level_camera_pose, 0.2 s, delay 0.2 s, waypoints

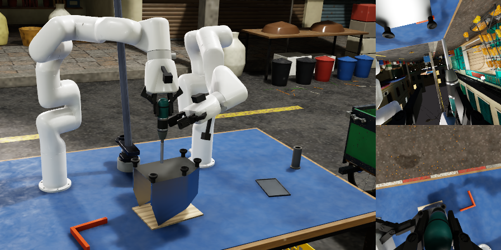R -56 441 1367, 12 92 -37, -96 1 -27, 34. L -6 508 1441, -80 27 -54, 50 -21 -84, 58. Camera 882, 2 34 94, 100 -5 0
R486610592512592463404501473034 L498627610420527446550479416058

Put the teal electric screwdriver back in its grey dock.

R486610592512592463404501473000 L499622602420518443558497418058
